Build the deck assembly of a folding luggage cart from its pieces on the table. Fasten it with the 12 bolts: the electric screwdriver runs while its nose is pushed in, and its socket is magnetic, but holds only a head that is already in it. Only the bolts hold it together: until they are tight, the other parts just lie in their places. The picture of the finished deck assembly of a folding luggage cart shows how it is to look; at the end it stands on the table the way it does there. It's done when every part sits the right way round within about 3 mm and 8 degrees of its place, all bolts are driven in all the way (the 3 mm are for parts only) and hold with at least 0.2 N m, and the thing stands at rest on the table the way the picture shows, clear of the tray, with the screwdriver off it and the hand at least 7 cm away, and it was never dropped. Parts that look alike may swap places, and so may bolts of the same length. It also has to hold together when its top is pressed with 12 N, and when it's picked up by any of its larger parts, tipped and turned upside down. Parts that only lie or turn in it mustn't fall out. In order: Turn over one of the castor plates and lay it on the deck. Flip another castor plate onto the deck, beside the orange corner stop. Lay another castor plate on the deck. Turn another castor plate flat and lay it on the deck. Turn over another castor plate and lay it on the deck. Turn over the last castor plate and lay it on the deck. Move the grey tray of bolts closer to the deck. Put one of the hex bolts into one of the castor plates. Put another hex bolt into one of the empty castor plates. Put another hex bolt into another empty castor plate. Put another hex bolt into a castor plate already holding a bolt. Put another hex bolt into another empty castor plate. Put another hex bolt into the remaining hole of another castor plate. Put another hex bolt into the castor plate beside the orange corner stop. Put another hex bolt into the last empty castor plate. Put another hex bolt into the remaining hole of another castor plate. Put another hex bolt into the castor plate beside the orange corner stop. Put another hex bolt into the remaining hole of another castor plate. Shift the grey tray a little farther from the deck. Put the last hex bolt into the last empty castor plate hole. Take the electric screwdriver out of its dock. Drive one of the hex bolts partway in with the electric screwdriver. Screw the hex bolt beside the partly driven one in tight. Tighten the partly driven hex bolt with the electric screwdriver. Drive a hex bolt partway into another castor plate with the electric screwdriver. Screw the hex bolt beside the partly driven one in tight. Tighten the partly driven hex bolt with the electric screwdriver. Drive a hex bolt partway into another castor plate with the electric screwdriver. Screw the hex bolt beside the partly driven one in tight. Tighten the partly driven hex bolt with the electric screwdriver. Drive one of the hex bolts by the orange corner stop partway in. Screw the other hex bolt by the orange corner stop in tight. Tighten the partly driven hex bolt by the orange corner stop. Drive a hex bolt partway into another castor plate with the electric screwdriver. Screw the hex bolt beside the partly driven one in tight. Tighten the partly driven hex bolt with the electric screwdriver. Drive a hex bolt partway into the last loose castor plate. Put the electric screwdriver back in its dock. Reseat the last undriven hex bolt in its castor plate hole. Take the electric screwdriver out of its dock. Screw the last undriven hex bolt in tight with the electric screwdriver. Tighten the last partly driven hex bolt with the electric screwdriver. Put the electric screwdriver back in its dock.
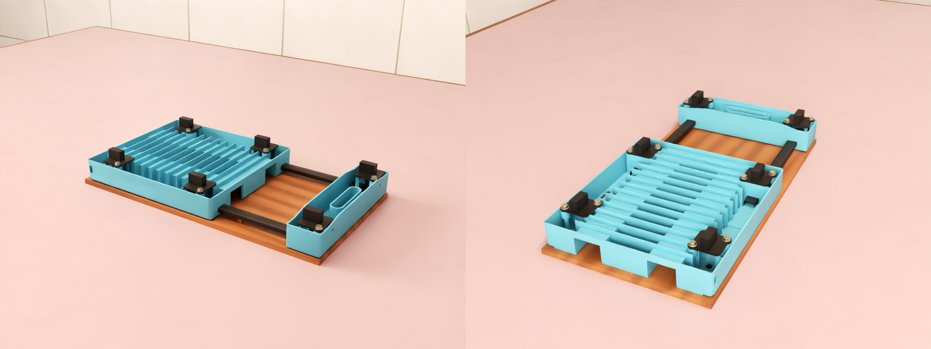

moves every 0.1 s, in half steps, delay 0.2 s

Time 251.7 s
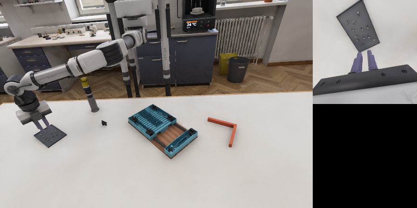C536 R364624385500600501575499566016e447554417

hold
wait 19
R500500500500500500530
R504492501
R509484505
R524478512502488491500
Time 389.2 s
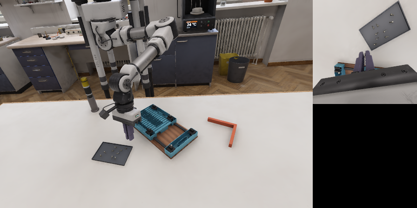C536 R465624367506599488420512559006e505538447

R551508545551516470500
R542510537543514476500
R529508527530510483500
R518506515519506490500
R509502508509502495500
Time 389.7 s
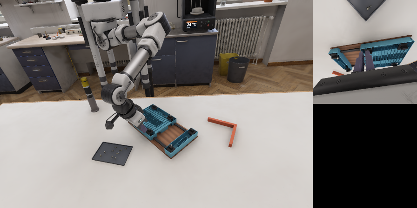C536 R478625378532591527433502574006e497536436

hold
hold
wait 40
R500502500
R500510500
R500518497
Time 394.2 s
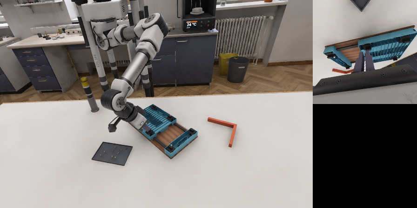C536 R479626380536588531434500575006e496536434

R500526497
R498530499
R498524499
R500514500
R500508500
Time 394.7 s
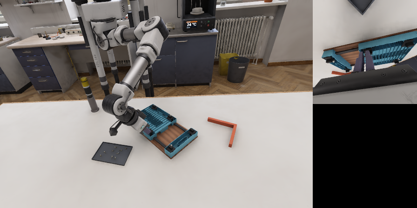C536 R479632379536588532434500575006e495540433

R500506500
R500504500
R500504500
hold
hold
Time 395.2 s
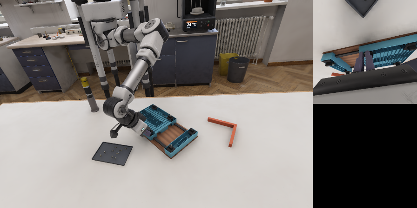C536 R479633379536588531434500575006e495541432

hold
hold
hold
hold
hold
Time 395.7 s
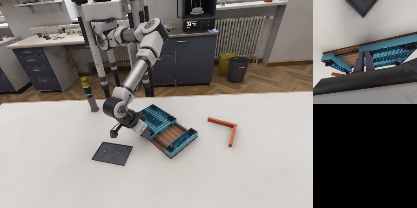C536 R479633379536588532434500575006e495541432

hold
hold
hold
R502504501
hold
R503502503
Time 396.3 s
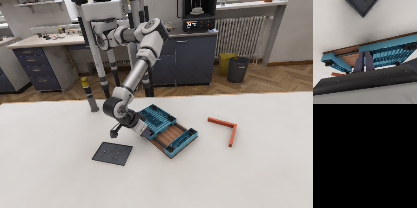C536 R479633379536588532434500575006e495541432

hold
hold
R502500501
R502502501
hold
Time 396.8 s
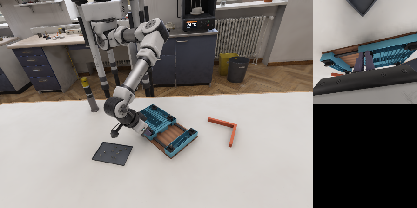C536 R480633380536588531434500575006e496541433

hold
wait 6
R498500499
R497500500
hold
R498500499500500500514
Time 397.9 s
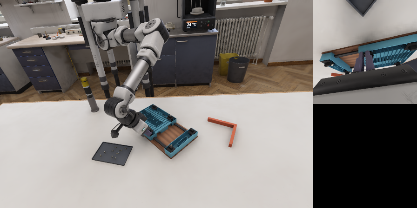C536 R480634380536588531434500575006e496541433

R498500499500500500504
hold
hold
hold
hold
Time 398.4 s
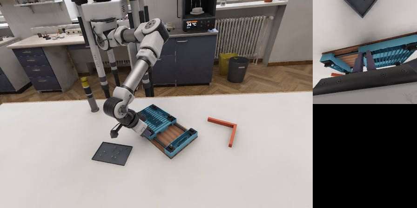C536 R479634380536588531434500575010e495541433

hold
hold
hold
hold
hold
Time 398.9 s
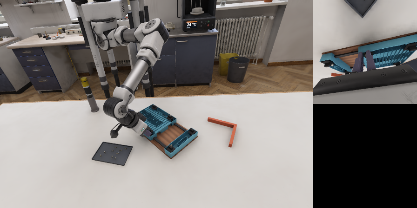C536 R479634380536588531434500575010e495541433

hold
hold
hold
hold
hold
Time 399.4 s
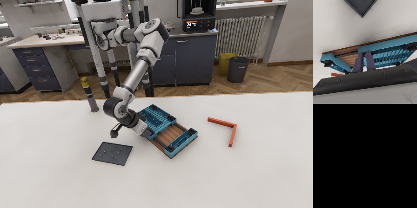C536 R479634380536588531434500575010e495541433

hold
hold
hold
hold
hold
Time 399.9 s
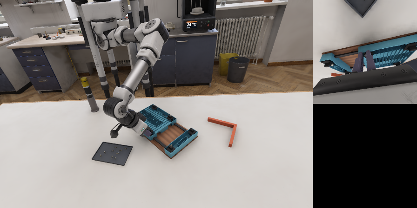C536 R479634380536588531434500575010e495541433

hold
hold
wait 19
R500496500
R500488500
R496476499498498499504
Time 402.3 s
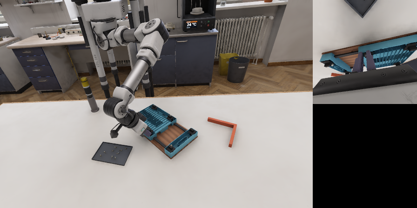C536 R479633380536588531434500575010e495541433

R486466498493494496500
R473466495484486492500
R460476492468472486500
R451488490454462483500
R448496488450460485500
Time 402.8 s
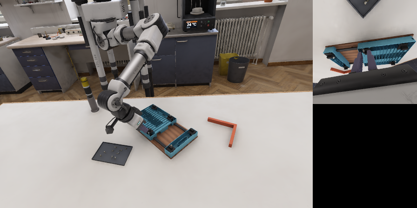C536 R474626379538589524427514566014e495535434

R445500488449458486500e491490495
R443502487447458489500
R442506488447458492500
R442506488445458493500
R441508490446458496500
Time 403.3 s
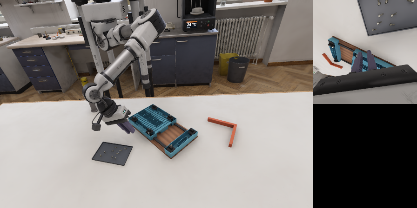C536 R459626375545589497413545521014e492532432

R441510490445460501500
R439512488443462502500
R438512487442462507500
R438512487443462509500
R438514487443464509500
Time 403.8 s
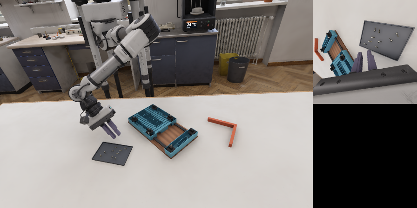C536 R443629372551581470415540466014e485537423

R439516488444468511500
R444516489449472512500
R455514491458478512500
R468512494471484510500
R481508497482492506500
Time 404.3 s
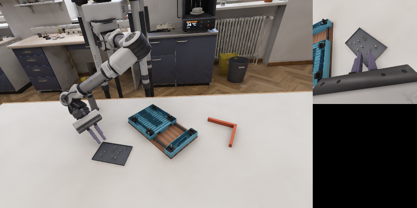C536 R428633369554567450427507432014e475550414

hold
hold
R500500500500500500500
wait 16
R501500498
R505500494500498500500
R512504489
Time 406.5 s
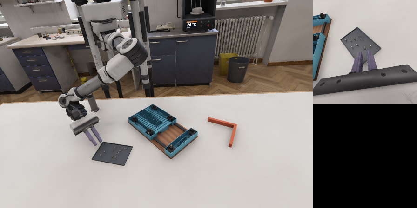C536 R426634369554565446430500429014e473553412

R520508483
R525512476500498500500
R526516475
R521520478500498503500
R513518487
